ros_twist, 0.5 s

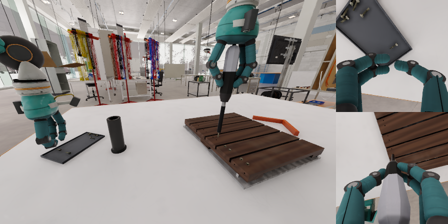R 485 -183 220, 3 1 -100, 0 -100 -1, 18, tips 0 -17 144, 12 18 146, -12 18 146. L 499 300 46, 0 -1 -100, -90 -44 1, 7, tips 0 13 129, 12 -12 131, -12 -11 130. Base. Head -4 20. Camera 196 -7 245, 94 -7 -34, -8 -100 0

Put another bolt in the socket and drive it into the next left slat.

right_twist: {linear: {x: 0.000, y: 0.000, z: 0.000}, angular: {x: 0.00, y: 0.00, z: 0.00}}
right_gripper: {position: 0.004}
right_thumb: {thumb_x: 0.000, thumb_y: 0.000, thumb_z: 0.000}
right_index: {index_x: 0.000, index_y: -0.001, index_z: -0.002}
right_middle: {middle_x: 0.000, middle_y: 0.000, middle_z: 0.000}
left_twist: {linear: {x: 0.001, y: 0.003, z: 0.000}, angular: {x: 0.00, y: 0.00, z: 0.00}}
left_gripper: {position: 0.007}
left_thumb: {thumb_x: 0.000, thumb_y: 0.000, thumb_z: 0.000}
left_index: {index_x: 0.000, index_y: 0.000, index_z: 0.000}
left_middle: {middle_x: 0.000, middle_y: 0.000, middle_z: 0.000}
cmd_vel: {linear: {x: 0.000, y: 0.000}, angular: {z: 0.000}}
head: {pan: 0.00, tilt: 0.00}
